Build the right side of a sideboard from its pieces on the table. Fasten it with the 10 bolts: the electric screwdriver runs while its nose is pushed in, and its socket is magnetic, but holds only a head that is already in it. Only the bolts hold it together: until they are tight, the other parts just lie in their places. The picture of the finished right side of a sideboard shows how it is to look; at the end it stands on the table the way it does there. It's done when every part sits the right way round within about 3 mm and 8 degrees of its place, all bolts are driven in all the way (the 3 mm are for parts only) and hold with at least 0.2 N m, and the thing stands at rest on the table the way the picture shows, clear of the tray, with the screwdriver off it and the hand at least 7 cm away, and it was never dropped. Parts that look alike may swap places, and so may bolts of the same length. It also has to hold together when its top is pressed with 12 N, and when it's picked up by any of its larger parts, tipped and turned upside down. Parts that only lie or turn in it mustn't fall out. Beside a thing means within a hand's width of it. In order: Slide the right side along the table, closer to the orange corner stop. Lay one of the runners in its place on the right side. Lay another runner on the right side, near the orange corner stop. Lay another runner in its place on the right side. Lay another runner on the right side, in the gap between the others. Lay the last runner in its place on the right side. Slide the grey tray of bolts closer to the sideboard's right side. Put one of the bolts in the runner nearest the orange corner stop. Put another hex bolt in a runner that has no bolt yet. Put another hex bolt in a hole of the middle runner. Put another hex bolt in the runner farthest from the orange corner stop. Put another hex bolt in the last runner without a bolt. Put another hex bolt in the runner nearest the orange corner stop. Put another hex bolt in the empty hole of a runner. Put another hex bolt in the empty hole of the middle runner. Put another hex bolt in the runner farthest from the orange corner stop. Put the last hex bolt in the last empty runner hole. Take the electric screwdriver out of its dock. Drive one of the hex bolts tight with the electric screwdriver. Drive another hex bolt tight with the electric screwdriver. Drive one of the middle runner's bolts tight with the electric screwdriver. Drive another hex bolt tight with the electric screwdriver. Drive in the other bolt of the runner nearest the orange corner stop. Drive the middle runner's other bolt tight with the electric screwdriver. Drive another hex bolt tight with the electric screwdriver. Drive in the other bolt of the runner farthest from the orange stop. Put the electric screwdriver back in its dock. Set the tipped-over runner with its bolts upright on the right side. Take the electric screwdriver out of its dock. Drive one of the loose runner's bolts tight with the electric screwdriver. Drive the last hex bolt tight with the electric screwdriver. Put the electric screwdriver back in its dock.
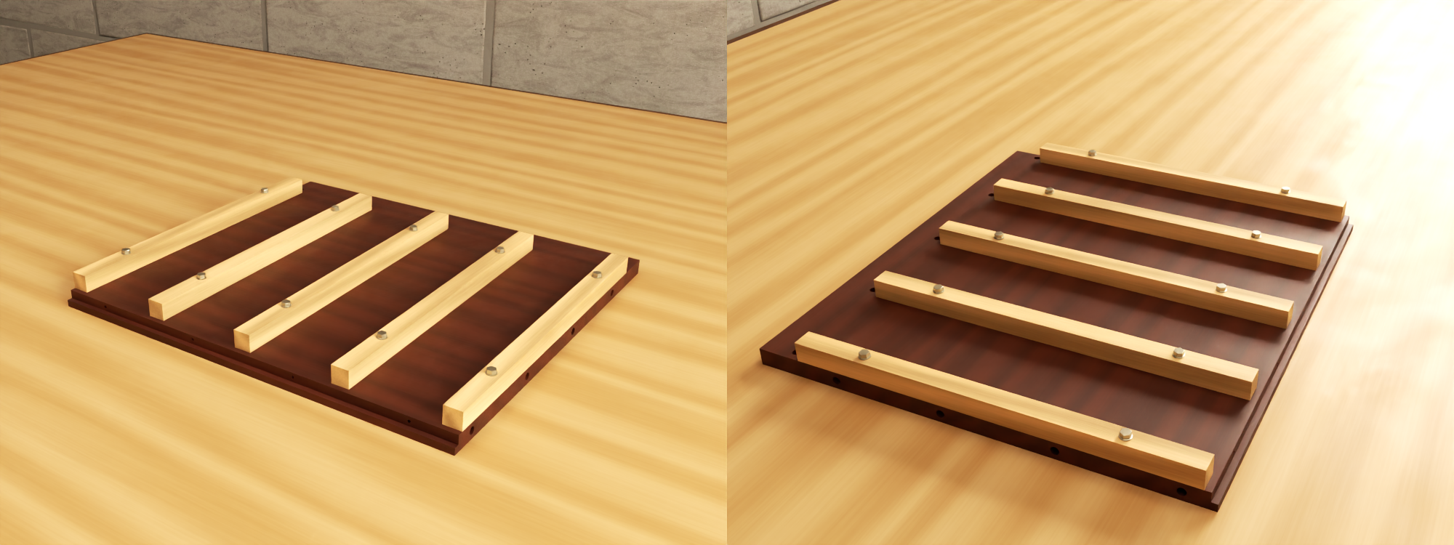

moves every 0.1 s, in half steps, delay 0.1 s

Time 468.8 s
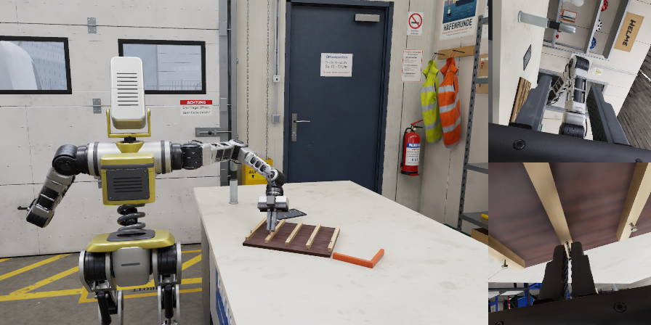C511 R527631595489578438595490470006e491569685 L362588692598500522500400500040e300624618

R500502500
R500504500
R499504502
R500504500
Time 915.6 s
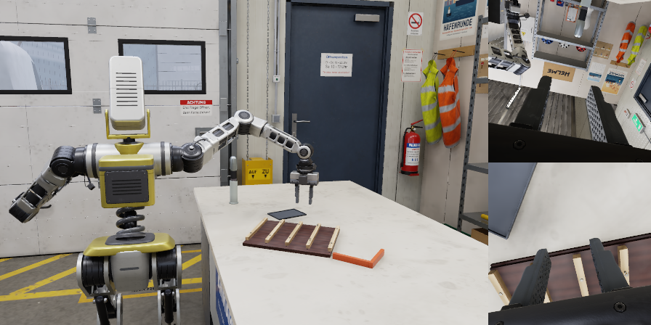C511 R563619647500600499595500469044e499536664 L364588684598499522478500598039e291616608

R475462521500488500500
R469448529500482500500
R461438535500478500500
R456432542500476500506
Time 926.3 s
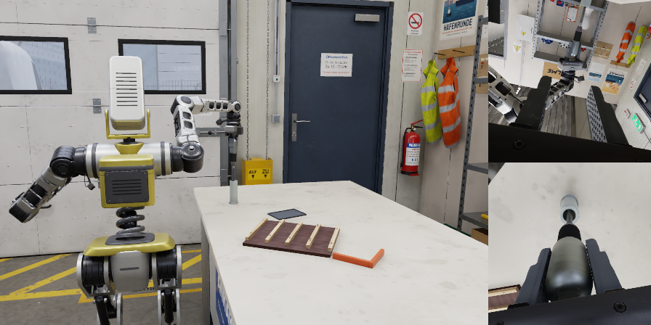C511 R487574721501600500530500595036e435520671 L364588684598499522478500598039e291616608

R524456489501506483500
R535474485502510478500
R545490480503514474500
R550502476502514468500e471510497
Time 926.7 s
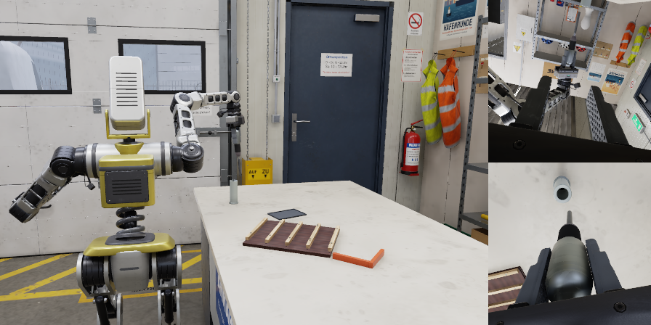C511 R492564719512599501535495594036e434518669 L364588684598499522478500598039e291616608

R551504475501514464500
R553502473499514466500
R555500473499512466500
R554500472498510465500
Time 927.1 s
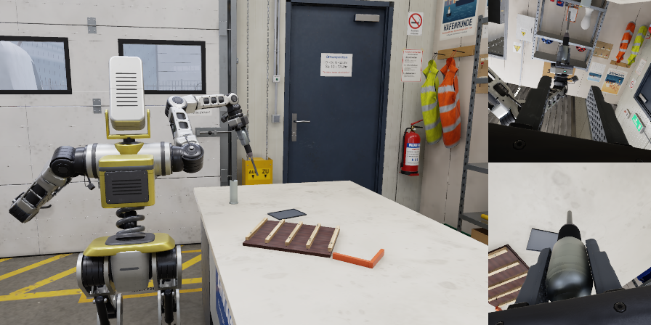C511 R504565713537593499542484589036e427522670 L364588684598499522478500598039e291616609

R552500470495510465500
R554500469494510467500
R554500469492510465500
R554498469491508464500
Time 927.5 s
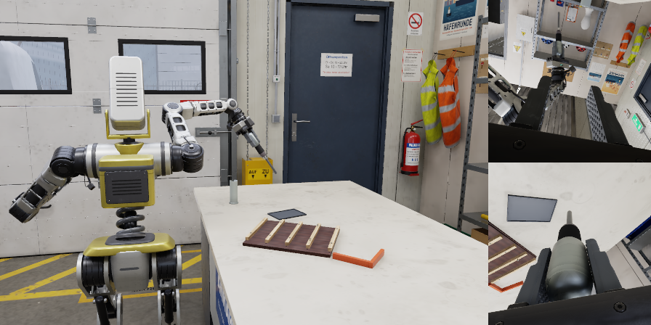C511 R516566707559580492544476587036e423529672 L364588684598499522478500598039e291616609

R552498468489504466500
R552498465486504466500
R550498463484504466500
R549500462482502468500
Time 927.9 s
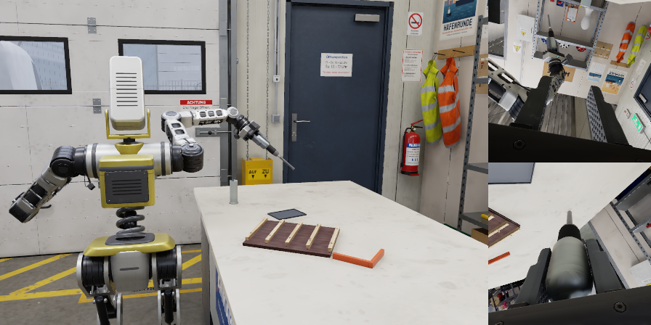C511 R527566700576564485541472587036e421538677 L364588684598499522478500598039e291616609

R547498461481500469500
R547498461479498472500
R547500461476498473500
R547500458475496474500
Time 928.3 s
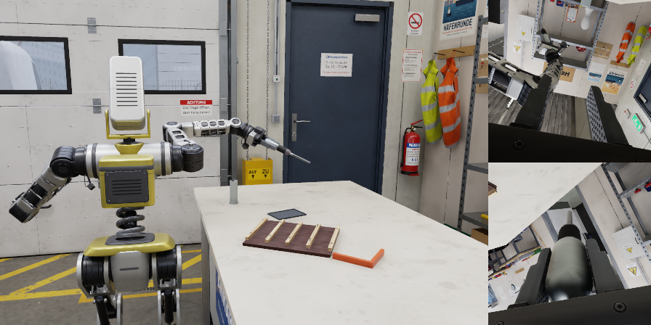C511 R539566691589538476534476591036e422550681 L364588684598499522478500598039e291616608

R542502457473494476500
R541500456472492477500
R540500457471490482500
R537502455470490486500
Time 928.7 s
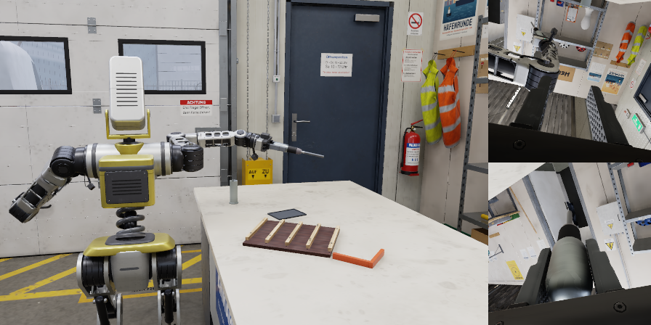C511 R549566681596515475527490596036e425561684 L364588684598499522478500598039e291616608

R535502454468490489500
R535502454468488492500
R532504454468486495500
R528506453468486498500
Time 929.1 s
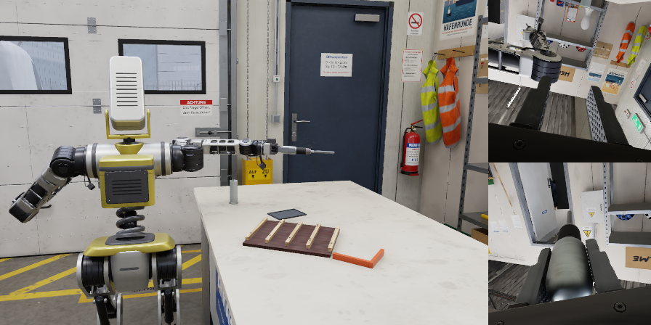C511 R558567671598502482518512598036e431565686 L364588684598499522478500598039e291616609

R526506452468486502500
R525506451469484506500
R522508451470484509500
R519510451470484512500e557462503
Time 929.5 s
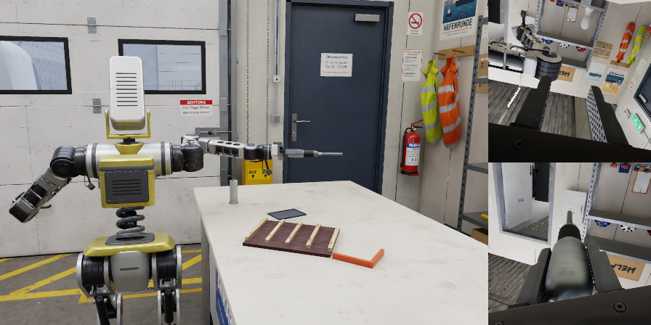C511 R564569661600501494506536593036e441561688 L364588684598499522478500598039e291616609

R516510451473486514500
R513510449475486515500e563450492
R513510449475486518500
R512512448477488522500
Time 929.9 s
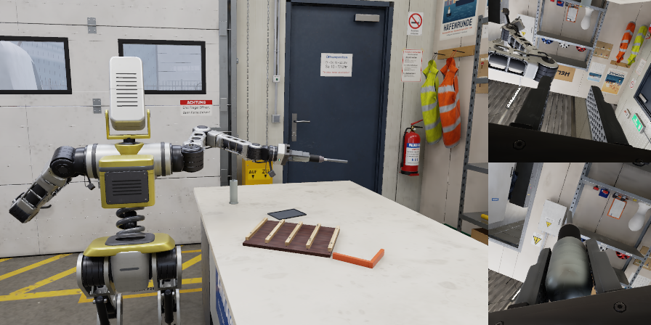C511 R567571650599512504489555583036e455551688 L364588684598499521479500598039e291616609

R509512448478488524500
R506512448480488525500
R503512448481490526500
R500512446482492529500e552458468
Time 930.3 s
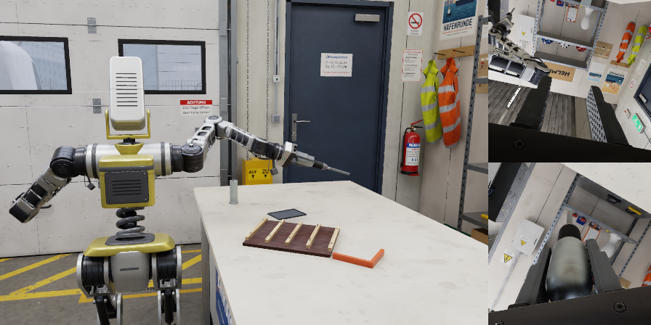C511 R569574639595530510472564572036e469541683 L364588684598499522478500598039e291616609

R499512445483492530500
R499512448486492530500
R499514448488494531500
R496512448489496532500
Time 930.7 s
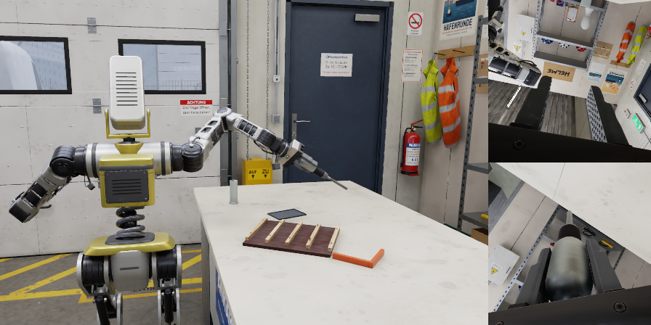C511 R569578627584553511452563561036e480533675 L364588684598499522478500598039e291615608

R494510447492498532500
R493510445492498532500
R492510447491500534500
R490510448494502533500
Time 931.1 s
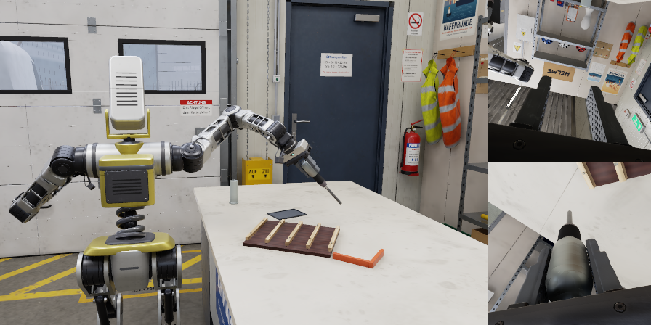C511 R568581614565576508433551554036e491531668 L364588684598499522478500598039e291616608

R489508447495502535500
R489508447495504535500
R490508448496506533500
R489508450496506533500
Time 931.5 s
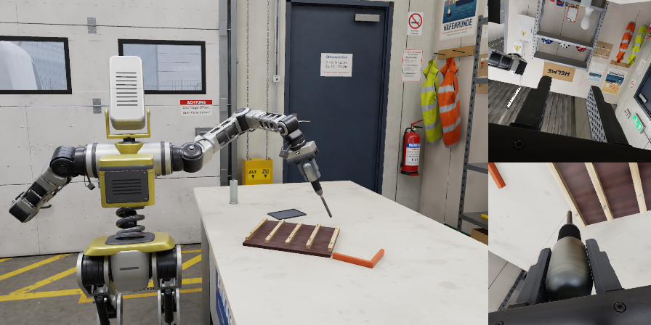C511 R565583602541591504422533553036e502533659 L364588684598499521478500598039e291616608

R488506452498506534500
R489506453499508533500
R488504457500508528500
R491504464500508523500
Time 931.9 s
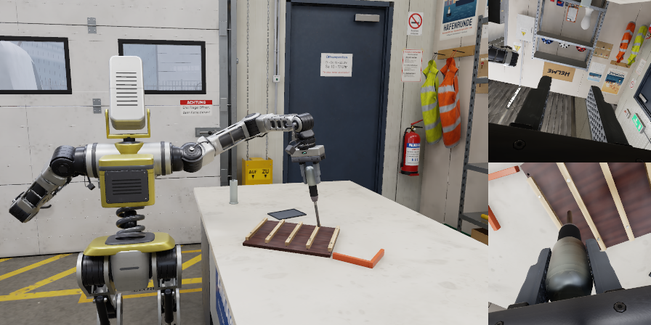C511 R563585592518598501419515556036e512538649 L364588684598499522478500598039e291615608

R495502475499506517500
R497500485500502510500
R498498493499500504500
R498498499
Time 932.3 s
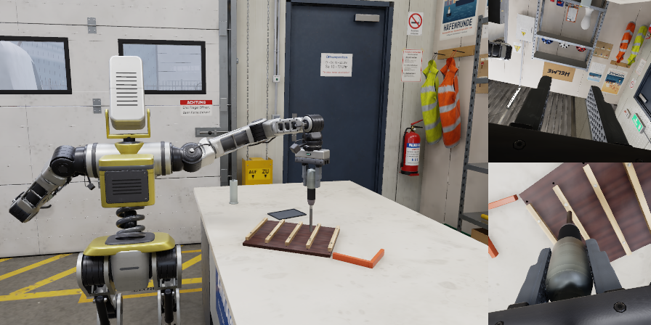C511 R562586585501600500420501561036e517542642 L364588684598499522478500598039e291616608

R499498502500500500500
hold
hold
hold
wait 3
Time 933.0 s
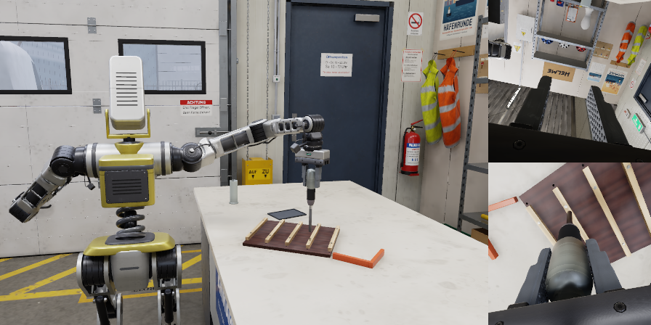C511 R561586585501600500420500561036e518543641 L364588684598499522478500598039e291615608

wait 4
R500498500
hold
hold
R500498500
hold
hold
R498500499
R499506494
R499510489
R500510487
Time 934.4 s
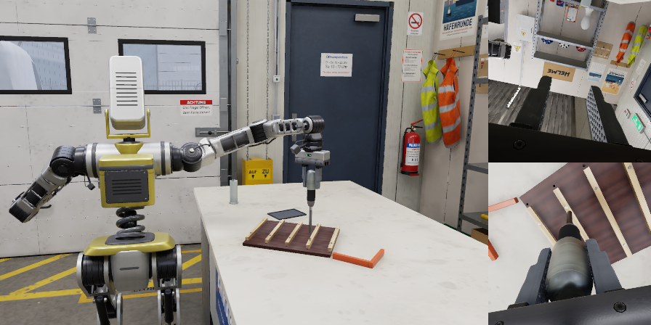C511 R561587584501600500420500561036e518543641 L364588684598499522478500598039e291615608

R499510489
R498508493
R498506499
hold
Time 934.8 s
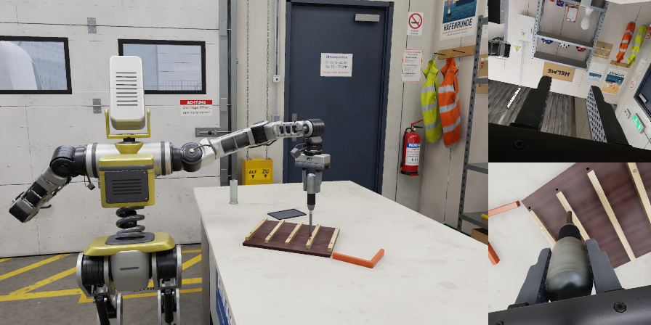C511 R561590582501600500420500561036e519544640 L364588684598499522478500598039e291615608

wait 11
R498498499
R498500499
R498502499
hold
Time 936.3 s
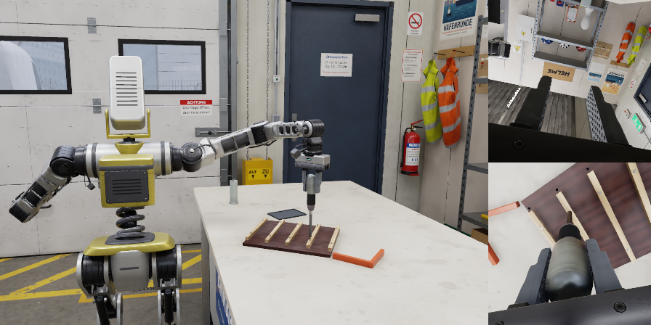C511 R561590582501600500420500561036e519544640 L364588684598499522478500598039e291615608

R500500500
R500502500
R500502500
R500502500
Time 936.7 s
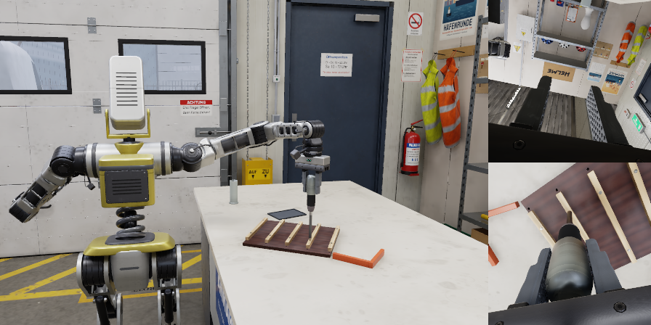C511 R561591582501600500420500561036e519544640 L364588684598499522478500598039e291615608

R500498500
hold
hold
hold
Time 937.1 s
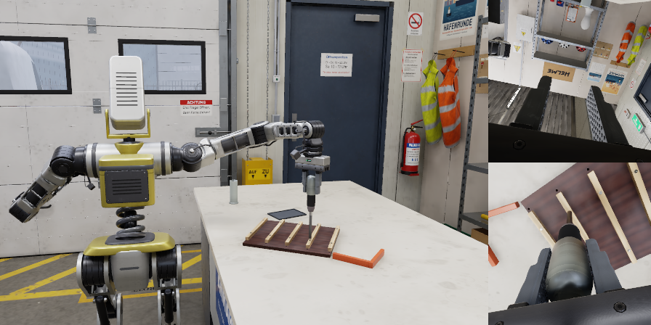C511 R561591582500600500420500561036e519545640 L364588684598499522478500598039e291615608

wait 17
R500500500
R500506500
R500512500
R500516500502500501500
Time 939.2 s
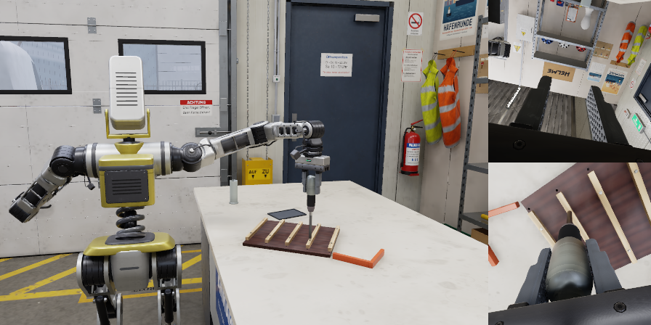C511 R561591582501600500420500561036e519545640 L364588684598499522478500598039e291615608

hold
hold
R501510498
R498510499
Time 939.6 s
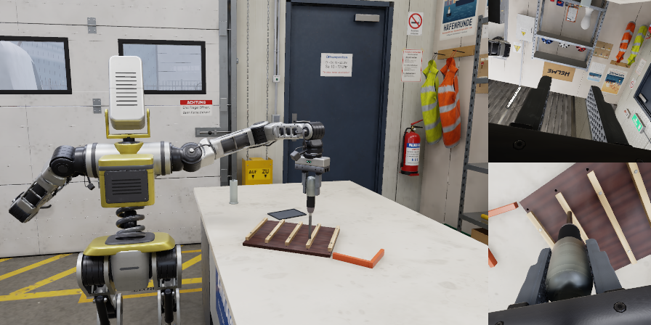C511 R561592582500600501420500560036e519545640 L364588684598499522478500598039e291615608

R499512502
hold
R500510500
hold
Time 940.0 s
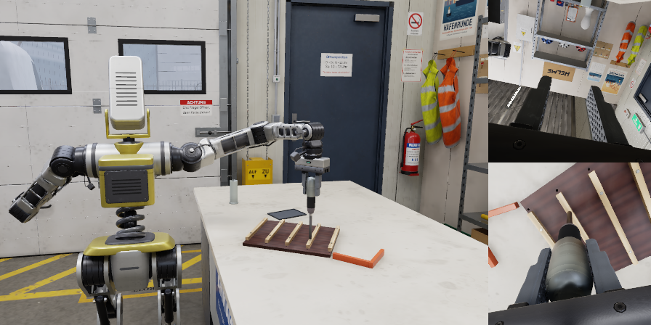C511 R561593582501600500420501561036e519545640 L364588684598499522478500598039e291615608

R500512500
hold
hold
hold
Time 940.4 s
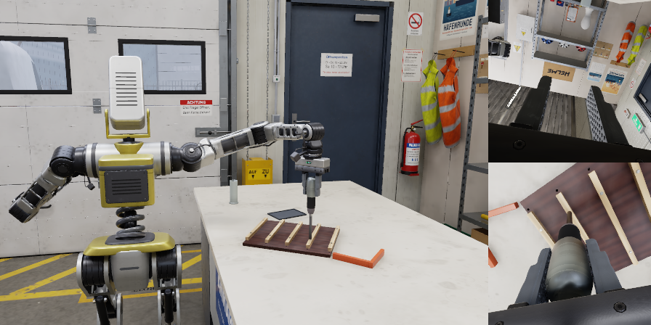C511 R561593582501600500420500560036e519545640 L364588684598499522478500598039e291615608

hold
Re507528501
hold
R500512500
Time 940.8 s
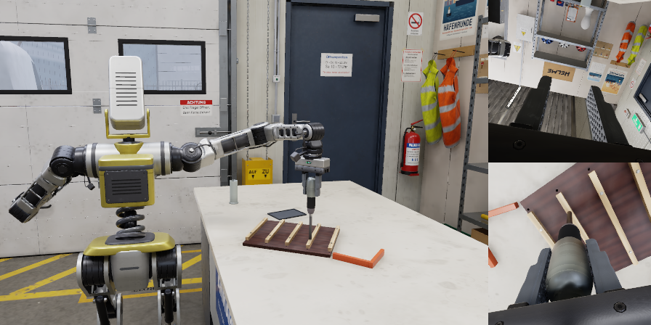C511 R561593582501600500420501560036e519547640 L363588684598499522478500598039e291616608

R500512500
hold
R500512500
hold
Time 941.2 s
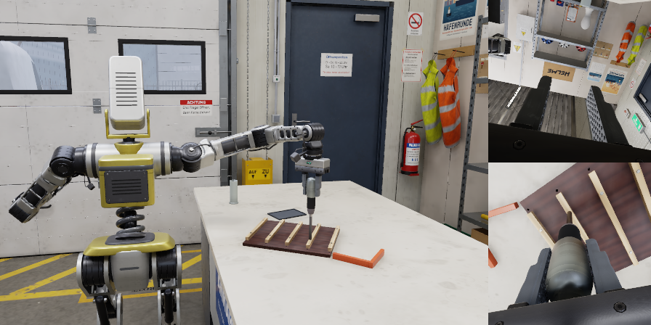C511 R561593582501600500420500560036e520548640 L364588684598499522478500598039e291616608

hold
R500512500
hold
hold
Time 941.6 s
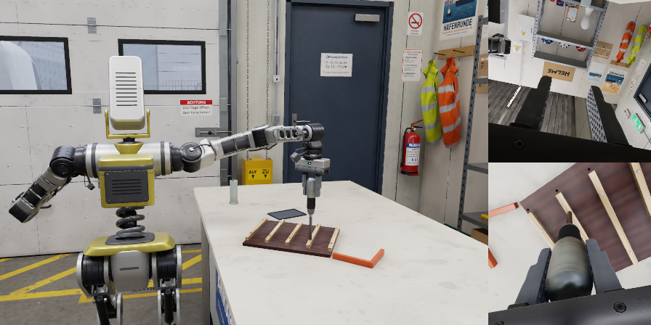C511 R561593582501600500420500560036e520548640 L364588684598499522478500598039e291616608

R500512500
hold
hold
R500512500
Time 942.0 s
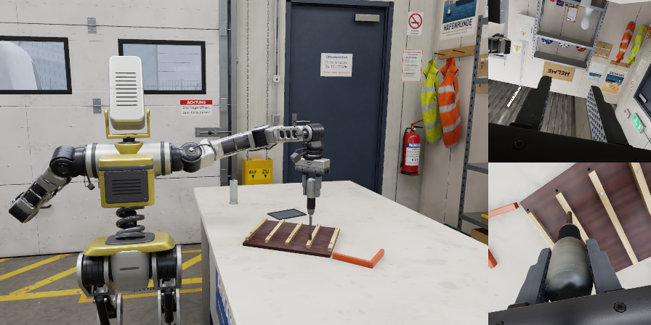C511 R561594582501600500420500560036e520548640 L363588684598499522478500598039e291616608

hold
hold
R500512500
hold
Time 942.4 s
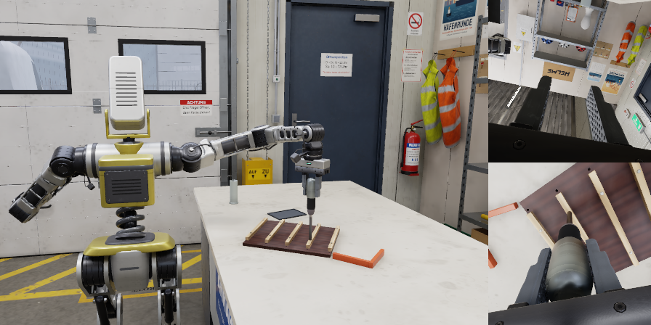C511 R561594582501600500420500560036e520548640 L364588684598499522478500598039e291616608

hold
hold
hold
hold
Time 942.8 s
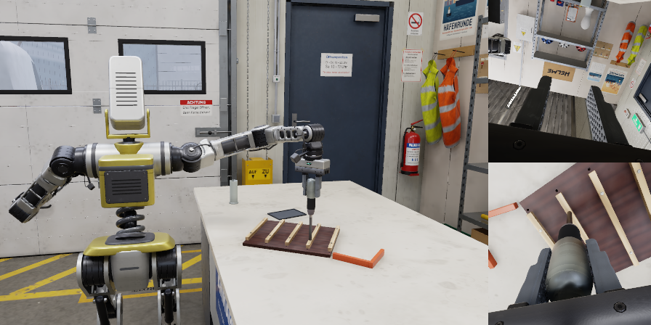C511 R561594582501600500420500560036e520548640 L364588684598499522478500598039e291616608

hold
R500512500
hold
hold
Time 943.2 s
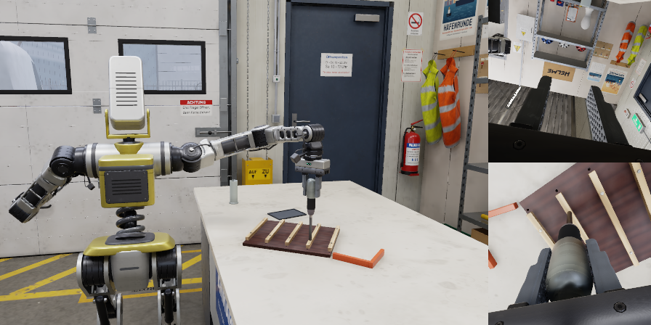C511 R561594582501600500420500560036e520548640 L364588684598499522478500598039e291616608

R500512500
hold
R500512500
hold
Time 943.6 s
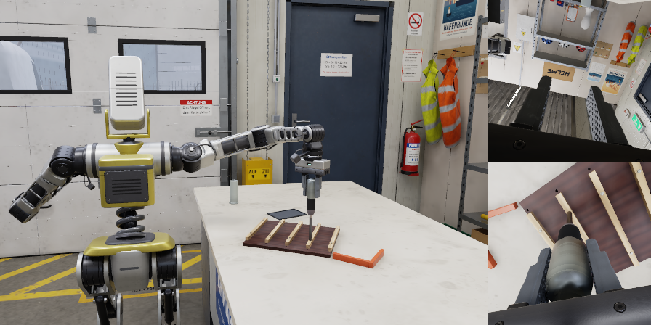C511 R561594582501600500420500560036e520548640 L364588684598499522478500598039e291616608

hold
R500512500
hold
hold
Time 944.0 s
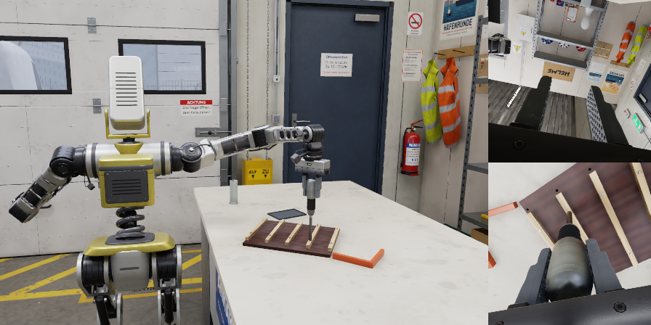C511 R561594582501600500420500560036e520548640 L364588684598499522478500598039e291616608

hold
hold
hold
hold
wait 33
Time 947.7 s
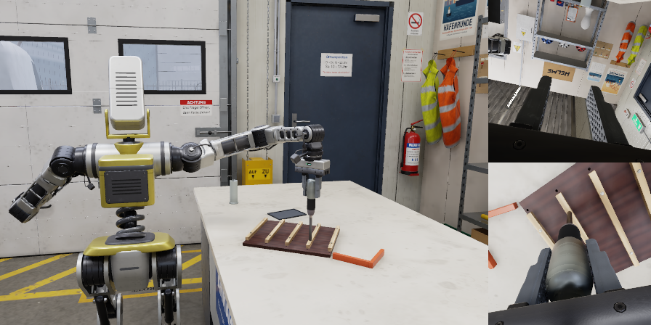C511 R561594582501600500420500560036e520548640 L364588684598499522478500598039e291616608

hold
hold
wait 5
R500508500
R500502500502498501500
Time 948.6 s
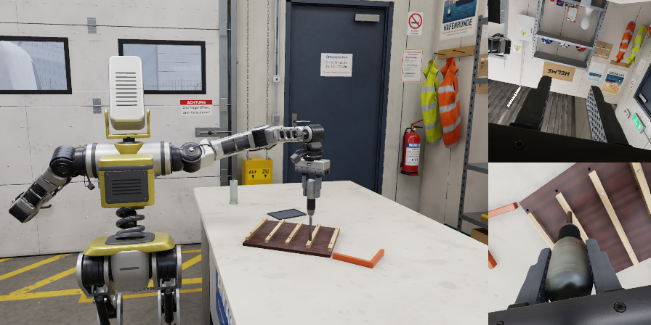C511 R561594582501600500420500560036e520548640 L364588684598499522478500598039e291616608

R499500502502494501500
R497498500500492500500
R497480500
R499458502500498503500
